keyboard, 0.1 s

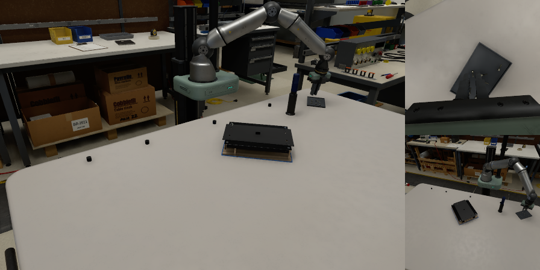R 631 520 1543, -6 98 17, 95 1 30, 11. Base. Camera 576, 0 46 89, 100 -1 0

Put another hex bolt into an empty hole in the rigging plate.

> a1 f7 w2
